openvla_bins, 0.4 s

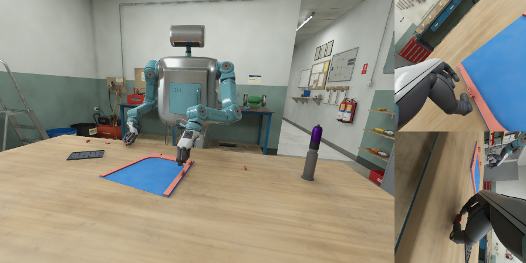R -425 77 1057, -49 84 -24, 68 19 -71, 14, tips 17 27 107, 17 66 108, 6 45 63. L -56 131 716, -7 97 23, 25 -20 95, 21, tips 17 -21 106, 17 -72 108, 6 -44 74. Base. Camera 353, 4 -97 -24

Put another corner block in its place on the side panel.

128 130 129 128 128 128 0 128 128 128 128 128 128 128 128 128 128 128 128 128 128 128 57 128 128 128 128 128 128 128 128 128 128 128 128
